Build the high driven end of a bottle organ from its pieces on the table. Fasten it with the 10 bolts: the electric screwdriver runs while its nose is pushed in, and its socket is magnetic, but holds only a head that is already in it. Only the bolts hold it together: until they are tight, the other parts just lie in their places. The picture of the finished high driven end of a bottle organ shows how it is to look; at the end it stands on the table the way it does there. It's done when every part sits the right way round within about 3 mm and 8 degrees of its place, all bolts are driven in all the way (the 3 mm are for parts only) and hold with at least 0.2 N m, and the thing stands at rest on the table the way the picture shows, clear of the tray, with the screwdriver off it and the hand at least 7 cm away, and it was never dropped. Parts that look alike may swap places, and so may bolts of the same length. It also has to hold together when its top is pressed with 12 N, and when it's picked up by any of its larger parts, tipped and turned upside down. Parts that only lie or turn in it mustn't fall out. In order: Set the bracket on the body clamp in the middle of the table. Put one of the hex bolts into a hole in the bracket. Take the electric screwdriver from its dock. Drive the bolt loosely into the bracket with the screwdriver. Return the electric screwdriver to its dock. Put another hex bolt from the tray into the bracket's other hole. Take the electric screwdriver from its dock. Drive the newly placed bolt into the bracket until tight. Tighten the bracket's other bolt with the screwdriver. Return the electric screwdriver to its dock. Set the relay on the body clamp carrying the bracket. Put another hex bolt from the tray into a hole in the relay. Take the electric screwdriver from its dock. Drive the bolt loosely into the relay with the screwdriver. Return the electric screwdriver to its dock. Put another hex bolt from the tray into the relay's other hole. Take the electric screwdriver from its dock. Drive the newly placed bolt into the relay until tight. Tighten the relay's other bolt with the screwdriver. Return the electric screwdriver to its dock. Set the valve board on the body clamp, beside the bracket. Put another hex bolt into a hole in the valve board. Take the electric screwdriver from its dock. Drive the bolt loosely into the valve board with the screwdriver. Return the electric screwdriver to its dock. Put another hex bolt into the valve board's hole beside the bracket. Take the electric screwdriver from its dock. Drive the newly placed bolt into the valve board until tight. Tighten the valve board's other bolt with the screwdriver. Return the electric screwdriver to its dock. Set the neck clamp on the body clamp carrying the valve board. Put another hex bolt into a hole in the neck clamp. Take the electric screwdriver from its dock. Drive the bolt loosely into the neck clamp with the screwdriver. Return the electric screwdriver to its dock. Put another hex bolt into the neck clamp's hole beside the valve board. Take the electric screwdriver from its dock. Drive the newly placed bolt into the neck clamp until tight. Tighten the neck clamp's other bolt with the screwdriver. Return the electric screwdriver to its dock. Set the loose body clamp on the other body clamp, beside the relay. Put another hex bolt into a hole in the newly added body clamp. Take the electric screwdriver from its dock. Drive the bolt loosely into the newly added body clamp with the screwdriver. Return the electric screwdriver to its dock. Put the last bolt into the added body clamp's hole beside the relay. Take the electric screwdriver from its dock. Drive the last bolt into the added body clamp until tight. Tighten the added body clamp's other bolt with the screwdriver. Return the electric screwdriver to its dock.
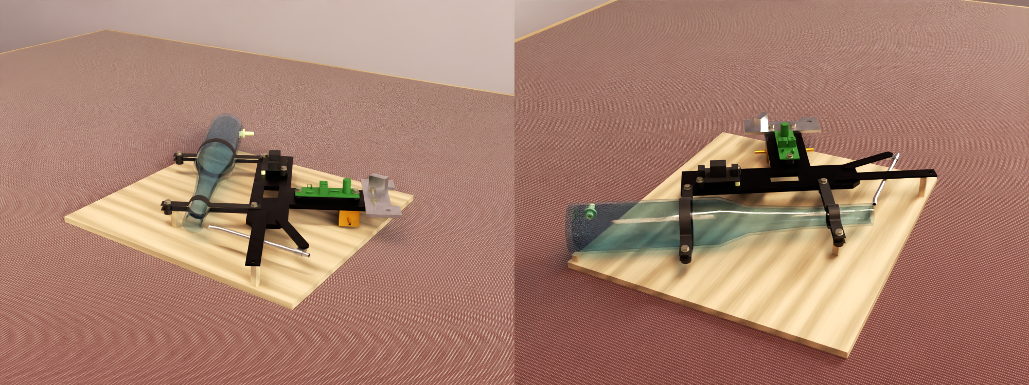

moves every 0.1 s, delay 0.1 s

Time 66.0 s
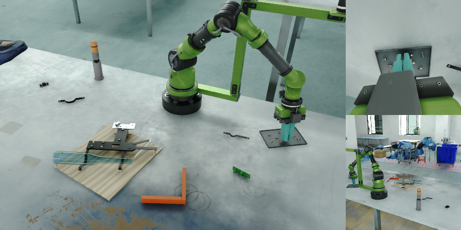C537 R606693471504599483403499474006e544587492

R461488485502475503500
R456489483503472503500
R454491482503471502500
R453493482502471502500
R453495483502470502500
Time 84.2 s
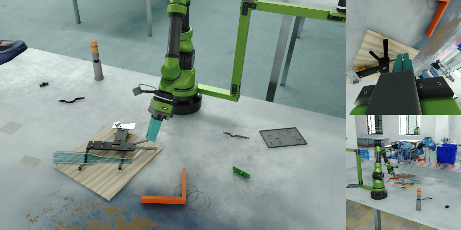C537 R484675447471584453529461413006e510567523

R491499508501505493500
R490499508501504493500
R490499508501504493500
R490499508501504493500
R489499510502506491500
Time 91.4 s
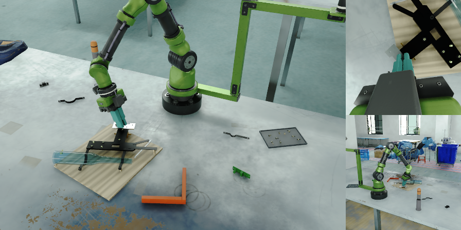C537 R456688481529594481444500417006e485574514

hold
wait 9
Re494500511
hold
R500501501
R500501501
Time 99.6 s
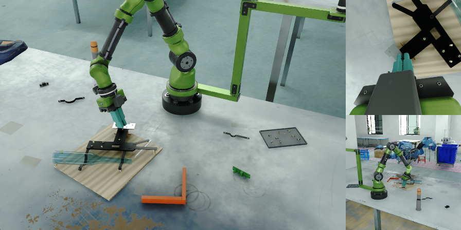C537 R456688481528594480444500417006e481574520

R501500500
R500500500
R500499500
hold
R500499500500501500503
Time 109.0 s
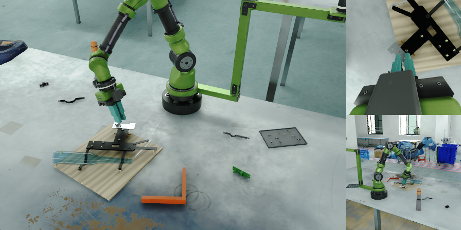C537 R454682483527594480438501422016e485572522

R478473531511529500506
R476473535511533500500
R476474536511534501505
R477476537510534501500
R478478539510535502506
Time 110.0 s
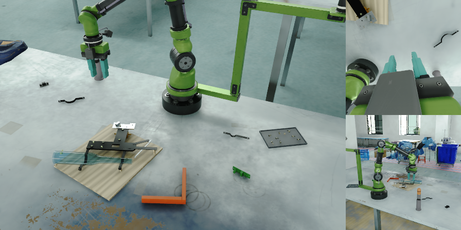C537 R431656522504600494407505535047e500568531

R483484547505537506506
R485486546504537506500
R485488546503536507504
R485490547501536507500
R485490548500536508500
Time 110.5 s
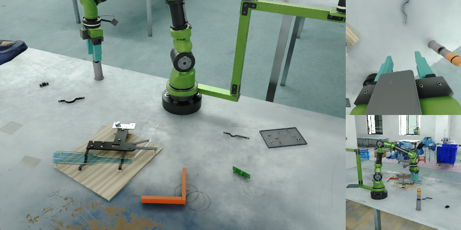C537 R423649544492600502444494583057e501567534

R487491550500537509500e492501499
R491494551500537509503
R494497549498535510500
R497500548498533510500e489502500
R498502541498528509500
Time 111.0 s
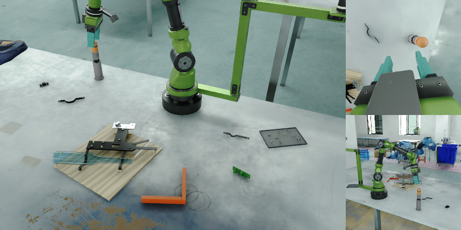C537 R416645571480598510510492599060e496568534

R498502532498523507500
R499501524498517505500
R500501516499511504500e492502497
R500501508500506503500
R500501502500502501500
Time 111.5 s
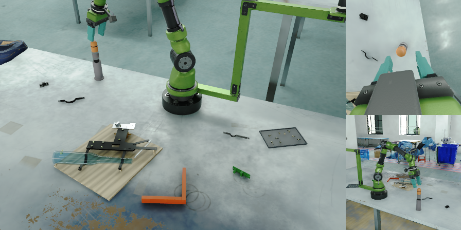C537 R415646588473595515549500587060e490570534

hold
hold
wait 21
R499503500500500500503
R497511500
R496519499500499500496
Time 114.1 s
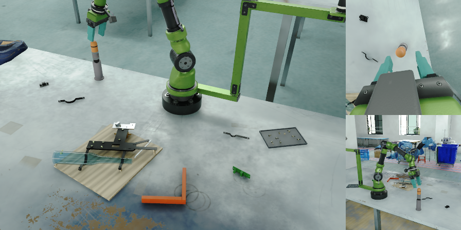C537 R415646588473595515549500587060e490570533

R495526499
R494529499500499500491
R494527500e480508497
R494523500500499500500
R494521501e480510494
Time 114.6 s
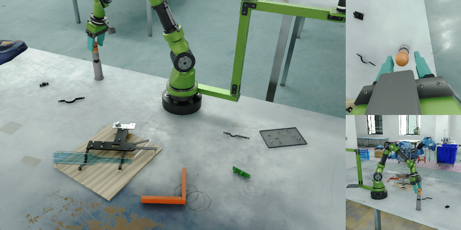C537 R412659587473595515548500588054e481573532

R495520503
R495516503e484509496
R497510502500500500503
R498504500
hold
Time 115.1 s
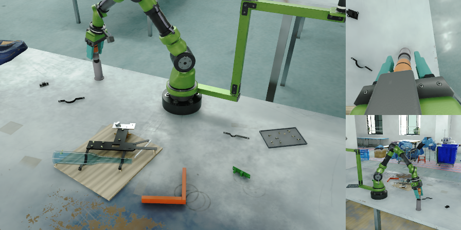C537 R410669588473595515547500588054e473577530

hold
R500500500500500500496
hold
hold
hold
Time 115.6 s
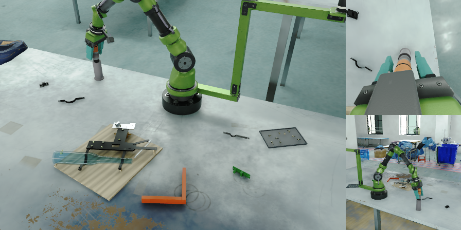C537 R410669588473595515547500588054e472577530

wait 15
R500500500500500500460
R500500500500500500460
R500500500500500500460
hold
hold
R500500500500500500462
hold
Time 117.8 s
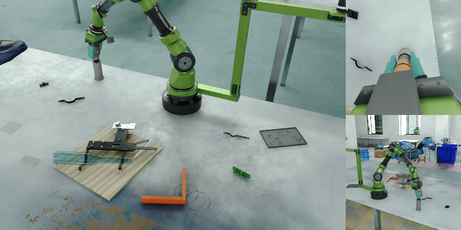C537 R410669588473595515547500588035e472577530

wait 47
R500499500
R500491500
R501481500
R501470500
R500465500
R499462499
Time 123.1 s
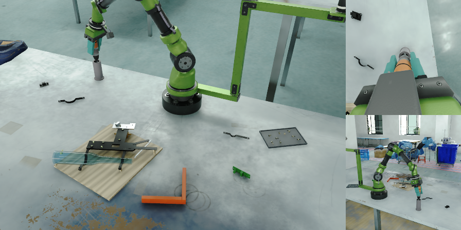C537 R410662588473595515547500588035e476575530

R499461498
R501465494
R502472488
R504483473
R505492458
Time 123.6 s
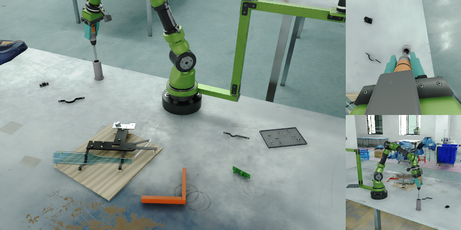C537 R410643585473595515547500588035e485572529

R507497451
R509498450
R511499450
R512500451
R515500451
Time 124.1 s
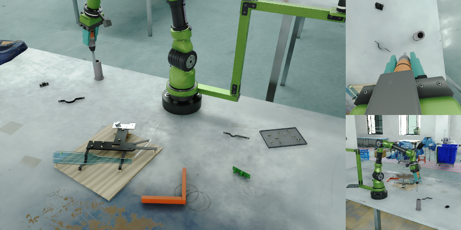C537 R415641561473595515547499588035e504567534

R518500451
R520501452
R521503453
R522505453
R524506454
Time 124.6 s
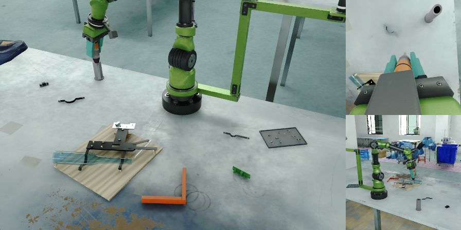C537 R424642538473595515547499588035e514568545

R526507456
R526508458
R528509459
R530509459
R530510461
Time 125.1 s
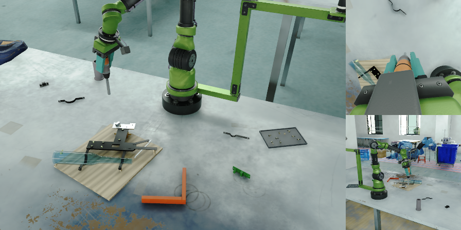C537 R439646512473595515547499588035e515568546

R528512463
R524512468
R521510475
R515507482
R510505488
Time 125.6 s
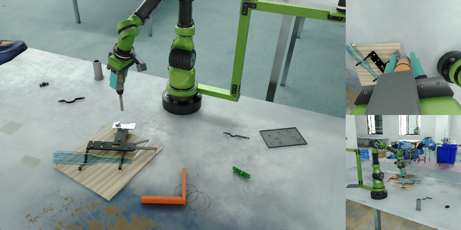C537 R454652494473595515547499588035e513567542

R505503493
hold
hold
hold
hold
hold
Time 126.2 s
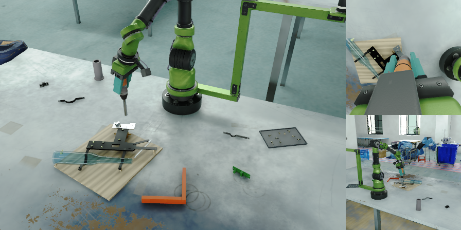C537 R456654491473595515547499588035e513567540

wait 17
R500502500
R501509501
R501516501
R500521501
R500523500
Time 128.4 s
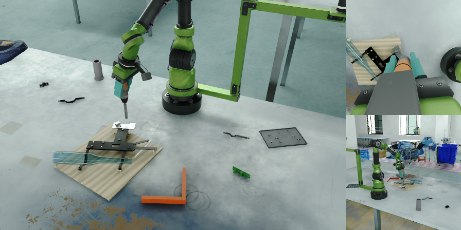C537 R456659491473595515547499588035e512567539

R501521500
R500517500
R500512500
R500509500
R500505500
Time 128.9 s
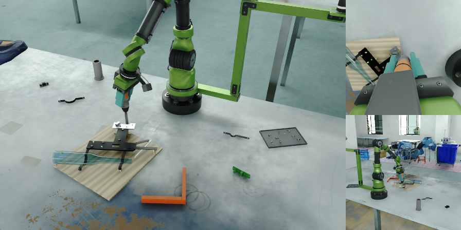C537 R456669491473595515547499588035e509567533

R500503500
R500502500
hold
R500500500
R500500500
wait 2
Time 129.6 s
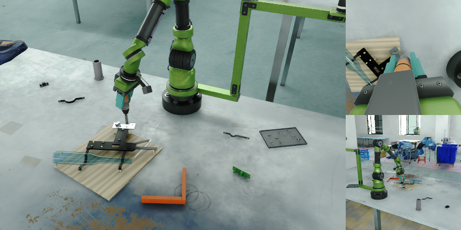C537 R456670491473595515547499588035e509567531

hold
hold
hold
hold
hold
hold
hold
hold
hold
hold
hold
R500500500
R500501500
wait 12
R501500500
hold
hold
R500499500
hold
hold
hold
hold
hold
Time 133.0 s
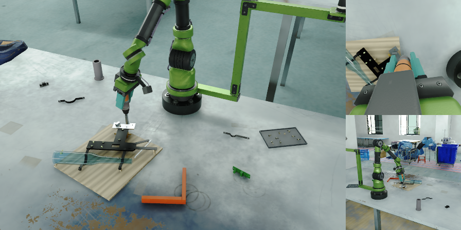C537 R456670491473595515547499588035e509567531

hold
hold
hold
R500500500
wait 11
R500494500
R500486500
R500478499
R500471500
R499469498
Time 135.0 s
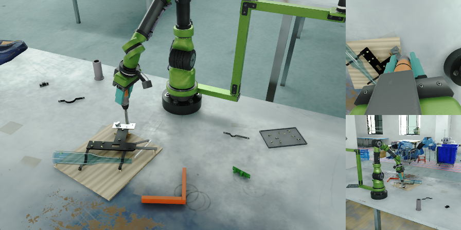C537 R457664491473595515547499588035e510567535

R497471496
R493480491
R489490485
R488497484
R491499487
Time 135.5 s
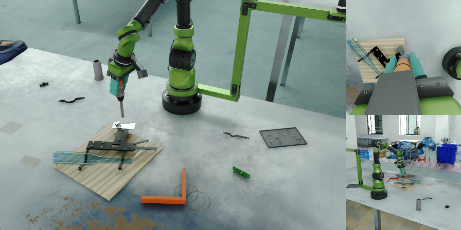C537 R453653487473595515547499588035e511567536

R495500492
hold
hold
R500499500
hold
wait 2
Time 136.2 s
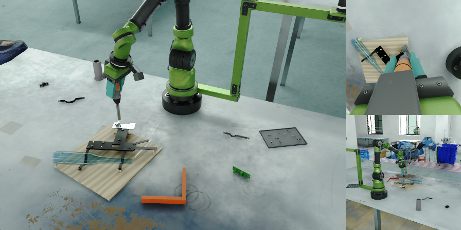C537 R451653484473595515547499588035e509567532

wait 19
R500503500
R500509500
R500513500
R500511500
R500508500
R500505500
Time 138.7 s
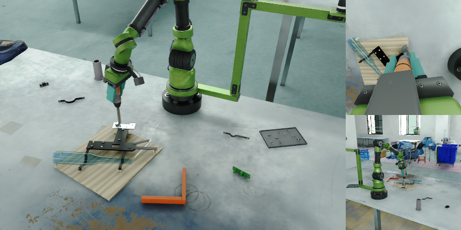C537 R451658484473595515547499588035e508567530

R500503500
hold
hold
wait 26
R500501500
R500502500
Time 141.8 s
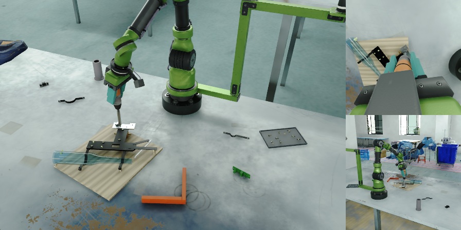C537 R451660484473595515547499588035e508567529

R500502500
R500501500
hold
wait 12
R500500501
hold
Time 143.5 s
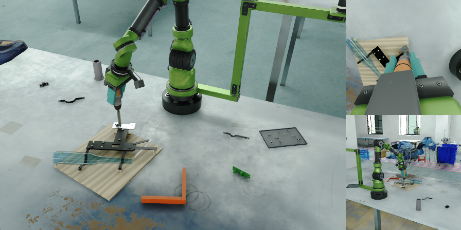C537 R451660484473595515547500588035e508567529

hold
R499500500
hold
hold
R500500499
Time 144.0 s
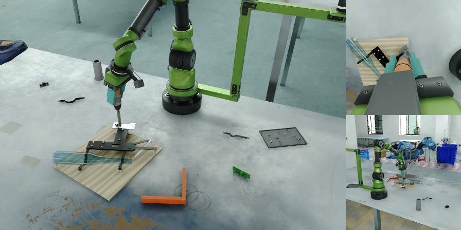C537 R451660484473595515547499588035e508567529

hold
R501500499
hold
R501500500
R501500501
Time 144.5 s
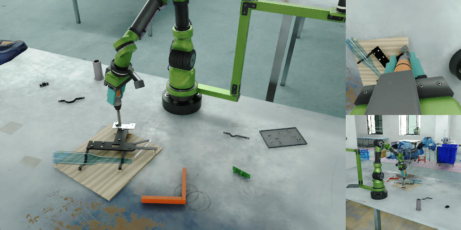C537 R451660484473595515547500588035e508567529

hold
hold
hold
R499499500
hold
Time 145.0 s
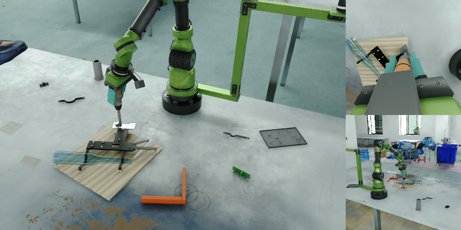C537 R451661484473595515547499588035e508567529

hold
R500500499
hold
R500500500
hold
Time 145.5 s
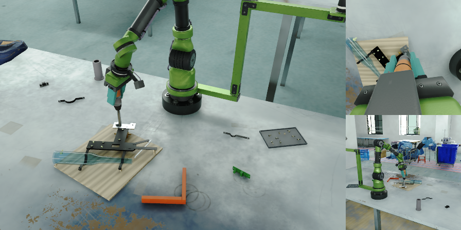C537 R451661484473595515547499588035e508567529

hold
R500499500
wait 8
R500500500
R500502500
R500504500
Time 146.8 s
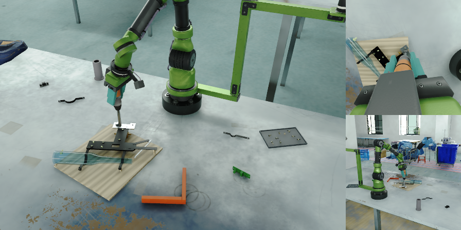C537 R451661484473595515547499588035e508567529

R500505500
R500505500
hold
R500504500
hold
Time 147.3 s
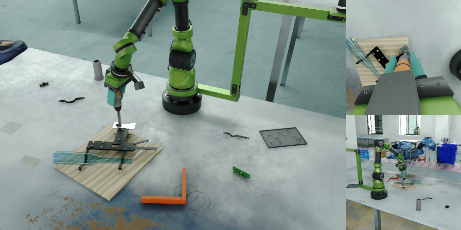C537 R451662484473595515547499588035e507567528

hold
hold
hold
R500504501
hold
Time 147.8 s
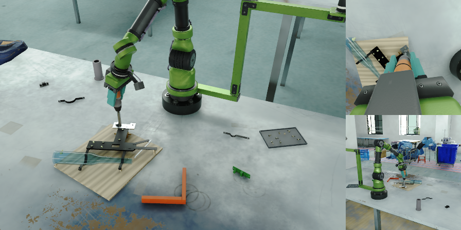C537 R451662484473595515547499588035e507567528

hold
hold
R500504500
hold
hold
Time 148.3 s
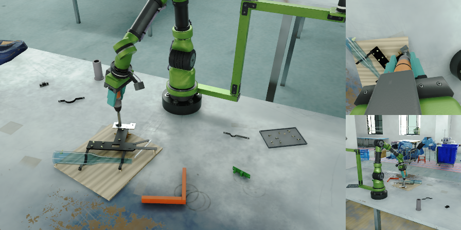C537 R451662484473595515547499588035e507567528

hold
hold
hold
hold
hold
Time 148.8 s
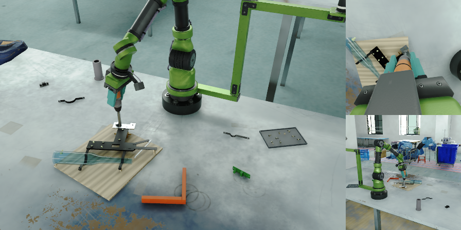C537 R451662484473595515547499588035e507567528

R500500500
R500498500
hold
hold
hold
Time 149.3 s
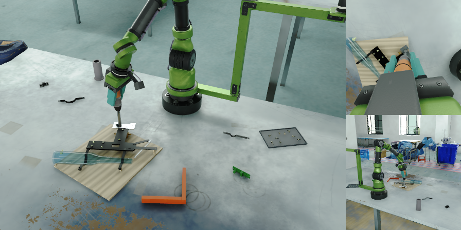C537 R451661484473595515547499588035e507567528

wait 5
R500500500
R500499500
R500497500
R500496500
hold
R500498500
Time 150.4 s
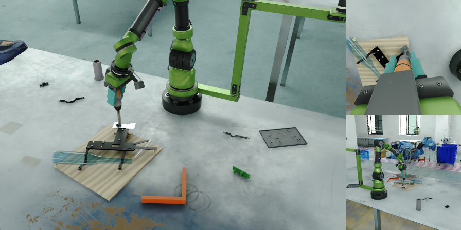C537 R451661484473595515547499588035e508567529

hold
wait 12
R500497500
R500490500
R498483502
R492479511
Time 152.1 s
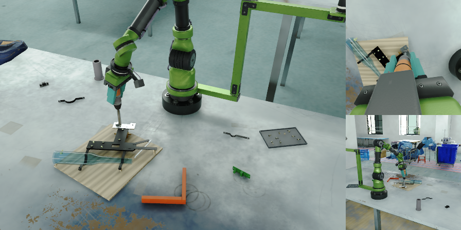C537 R451660484473595515547499588035e508567530

R485479522
R478481533
R474484540e509500511
R472488543
R471491543
